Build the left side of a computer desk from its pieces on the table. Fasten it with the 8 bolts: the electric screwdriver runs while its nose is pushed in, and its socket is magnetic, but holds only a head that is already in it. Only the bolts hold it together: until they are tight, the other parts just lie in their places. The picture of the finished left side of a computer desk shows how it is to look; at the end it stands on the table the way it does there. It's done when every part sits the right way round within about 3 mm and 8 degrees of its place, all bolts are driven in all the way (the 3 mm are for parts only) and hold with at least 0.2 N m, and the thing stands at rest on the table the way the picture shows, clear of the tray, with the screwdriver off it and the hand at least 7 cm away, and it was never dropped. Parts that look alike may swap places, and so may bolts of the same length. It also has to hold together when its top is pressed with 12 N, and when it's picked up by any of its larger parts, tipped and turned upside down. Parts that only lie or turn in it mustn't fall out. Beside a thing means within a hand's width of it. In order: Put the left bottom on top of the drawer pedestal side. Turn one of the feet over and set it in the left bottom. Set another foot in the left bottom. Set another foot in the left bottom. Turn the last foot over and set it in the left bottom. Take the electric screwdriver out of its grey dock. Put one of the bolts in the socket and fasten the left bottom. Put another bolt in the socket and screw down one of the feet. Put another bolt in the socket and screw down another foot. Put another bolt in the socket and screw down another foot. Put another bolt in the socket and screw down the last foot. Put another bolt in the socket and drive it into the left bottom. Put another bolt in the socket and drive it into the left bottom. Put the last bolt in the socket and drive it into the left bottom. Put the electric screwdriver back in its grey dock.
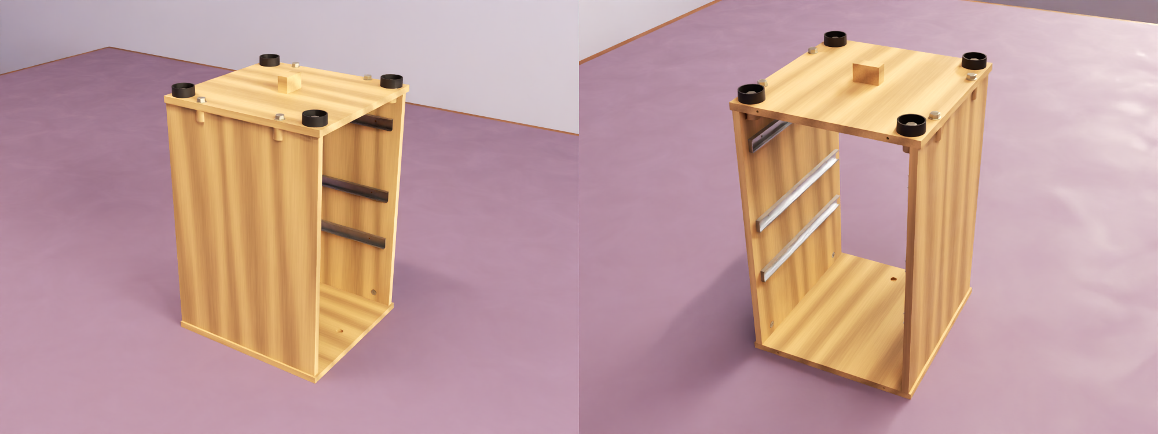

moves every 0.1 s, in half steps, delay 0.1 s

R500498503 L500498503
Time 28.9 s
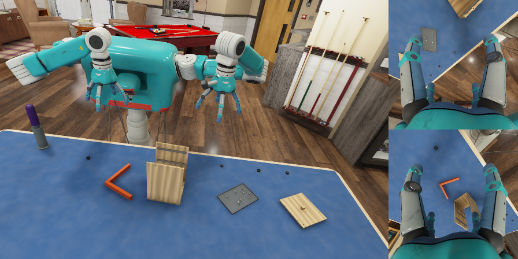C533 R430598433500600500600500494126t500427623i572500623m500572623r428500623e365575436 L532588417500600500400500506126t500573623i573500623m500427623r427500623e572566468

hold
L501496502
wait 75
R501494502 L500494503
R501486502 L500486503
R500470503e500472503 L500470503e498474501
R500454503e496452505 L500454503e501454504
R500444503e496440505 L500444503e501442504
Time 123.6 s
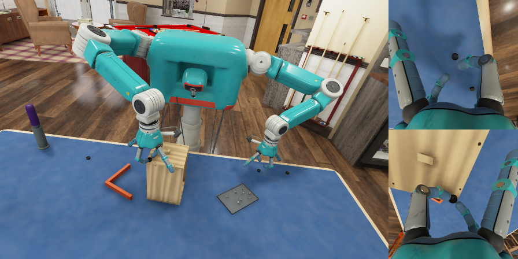C533 R477626387501600500443500418017t500485611i596500608m500515611r404500608e425547431 L597663435500600500468499595023t500519611i596500609m500482611r404500609e655581468

R498488501t500498500m500502500
R493480505500496500500t500496500m500504500
R484472512500492500500t500497500
R462474522500482500500
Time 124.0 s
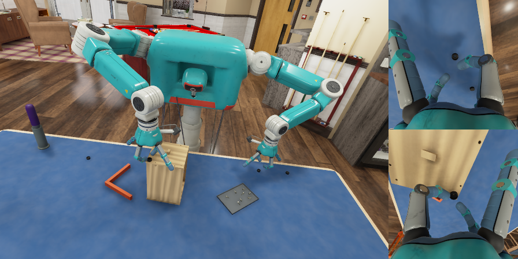C533 R476623387501600500444500417021t500482611i596500608m500517611r404500608e424546431 L597663435500600500468499595023t500519611i596500609m500482611r404500609e655581468

R438482537500468500500m500501500
R420490549500458500500
R410494556500454500500e414484548
R407496559500452500500
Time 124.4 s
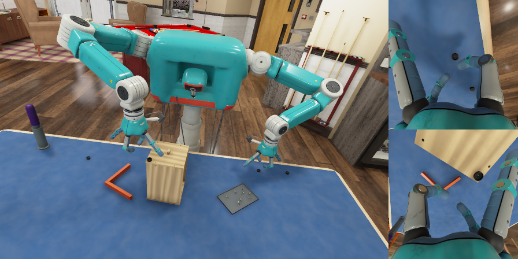C533 R459620397501600500471500404024t500481611i596500608m500519611r404500608e406542440 L597663435500600500468499595023t500519611i596500609m500482611r404500609e655581468

R407496559500450500500
R410504556500450500500
R414512556501452502500
R419530552501452502500e444508556
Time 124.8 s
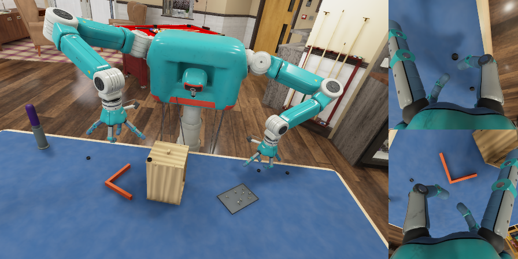C533 R440622410501600500508500400024t500481611i596500608m500519611r404500608e389542454 L597663435500600500468499595023t500519611i596500609m500482611r404500609e655581468

R426550548500450500500
R428562544500450500500
R430566542501452502500
R430566542501452502500
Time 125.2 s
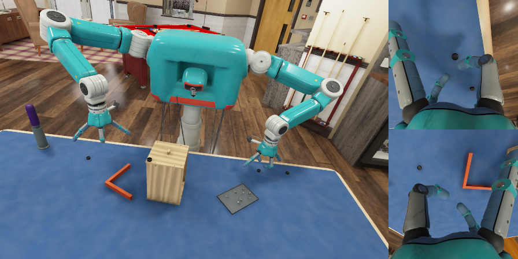C533 R424635419500600500543500410024t500481611i596500608m500519611r404500608e379547465 L597663435500600500468499595023t500519611i596500609m500482611r404500609e655581468

R431568544500450500500
R432568543498450501500
R431568541498450501500e481518533
R436564538500454500500
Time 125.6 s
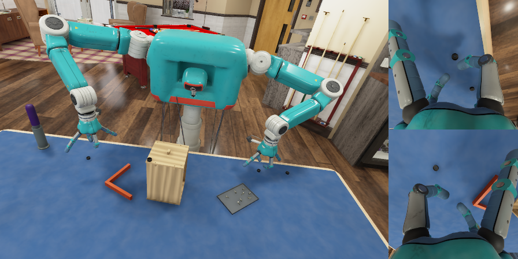C533 R409651428500600500573500432024t500481611i596500608m500519611r404500608e374552473 L597663435500600500468499595023t500519611i596500609m500482611r404500609e655581468

R444558535500462500500
R461548528500474500500
R479532515500484500500
R492516506
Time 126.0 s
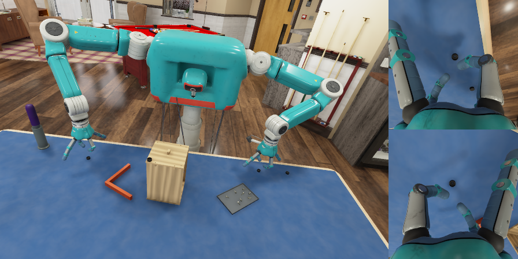C533 R400661434501600500586500449024t500481611i596500608m500519611r404500608e372556476 L597662435500600500468500595023t500519611i596500609m500482611r404500609e655581468

hold
hold
hold
R501496502
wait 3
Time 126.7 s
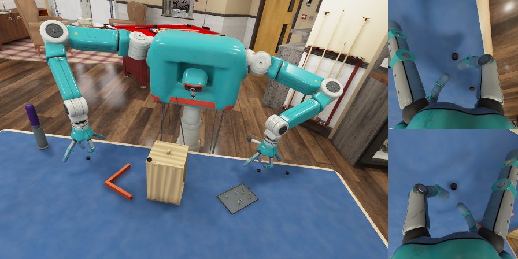C533 R400662434500600500586500449024t500481611i596500608m500519611r404500608e372556475 L597663435500600500468499595023t500519611i596500609m500482611r404500609e655581468

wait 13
R500504503
R500514503
R501526502498500501500
R502532503
R501534504
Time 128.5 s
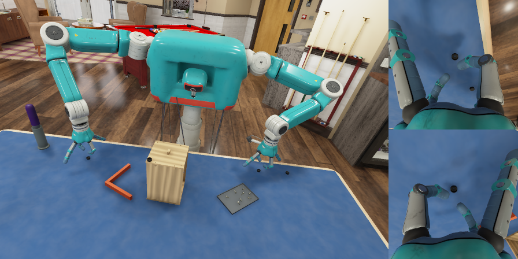C533 R400666434500600500586500450024t500481611i596500608m500519611r404500608e372558474 L597663435500600500468500595023t500519611i596500609m500482611r404500609e655581468

R500532503
R500526500
R500516500
R501508502
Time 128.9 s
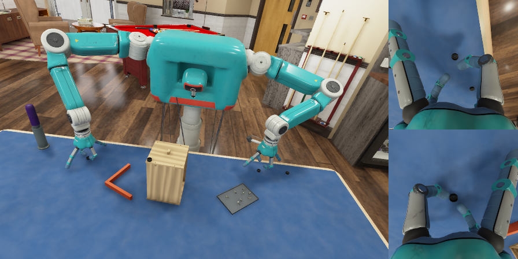C533 R400674434500600500586500449024t500481611i596500608m500519611r404500608e373564471 L597663435500600500468499595023t500519611i596500609m500482611r404500609e655581468

R501504502
hold
hold
hold
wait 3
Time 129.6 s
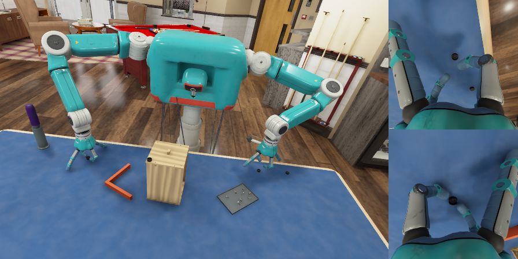C533 R400675435500600500586500449023t500482611i596500608m500519611r404500608e374564471 L597663435500600500468499595023t500519611i596500609m500482611r404500609e655581468

Rt500500501
hold
R498494501
R500490500
R500490500t500505500m500495500
R500492500
Rt500505499m500495500
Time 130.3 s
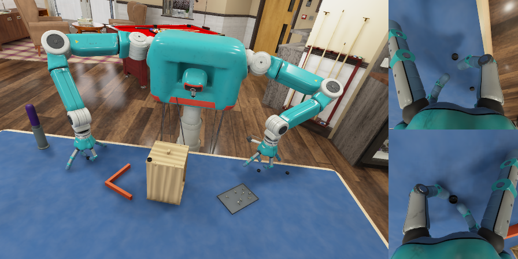C533 R400674434500600500586500449022t500482612i596500608m500518611r404500608e373564471 L597663435500600500468499595023t500519611i596500609m500482611r404500609e655581468

Rt500505500m500495500
Rt500505500m500495500
Rt500504500m500495500
Rt500501498m500498498
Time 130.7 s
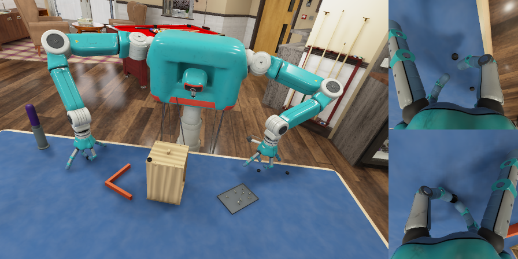C533 R400674434500600500586500449011t500488612i596500608m500513612r404500608e373564471 L597663435500600500468499595023t500519611i596500609m500482611r404500609e655581468

Ri498500502m500497497r501500501
Rt500502498i497500503r502500502
Rt500502499
Ri497500502r503500503
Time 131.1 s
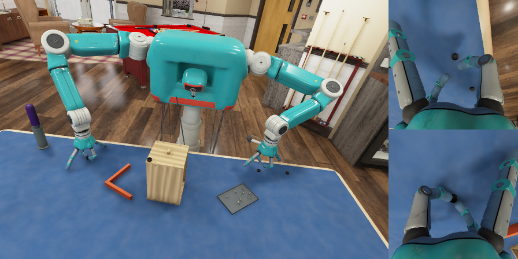C533 R400674434500600500586500449011t500488611i594500611m500513611r406500610e373564471 L597663435500600500468499595023t500519611i596500609m500482611r404500609e655581468

Ri498500502r504500503
Rr504500504
Ri497500502r505500504
Ri499500501
Ri499500501r501500501
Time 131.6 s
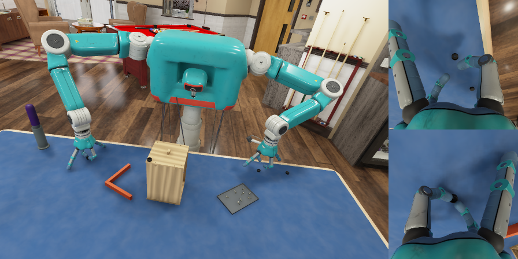C533 R400674434500600500586500449011t500488611i591500613m500513611r410500614e373564471 L597663435500600500468499595023t500519611i596500609m500482611r404500609e655581468

Ri499500501r501500500
Ri500500499
Rr499500499
Rr499500500
hold
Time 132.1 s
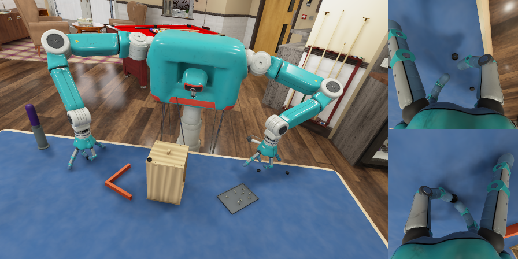C533 R400674434500600500586500449011t500488611i589500614m500513611r412500615e373564471 L597663435500600500468499595023t500519611i596500609m500482611r404500609e655581468

Rr502500501
Rr499500499
hold
Rr501500500
R500496500r502500501
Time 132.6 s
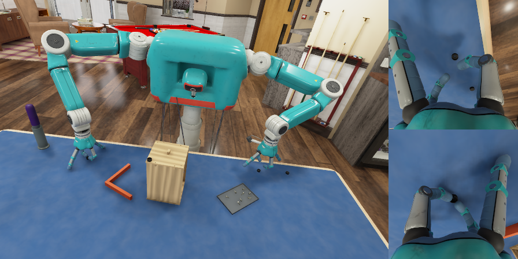C533 R400674434500600500586500449011t500488611i588500615m500513611r410500614e373564471 L597663435500600500468499595023t500519611i596500609m500482611r404500609e655581468

R502490499
R508482497e502486496
R523466491
R542454483
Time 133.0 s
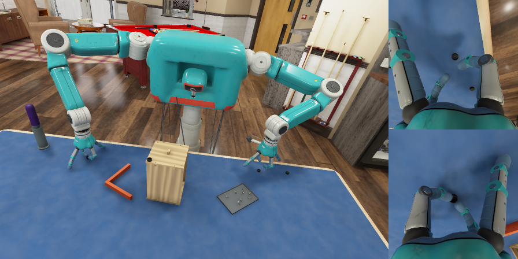C533 R400672434500600500586500449011t500488611i588500615m500513611r412500615e373562471 L597662435500600500468500595023t500519611i596500609m500482611r404500609e655581468

R560446474
R573442465
R581440462
R581442462
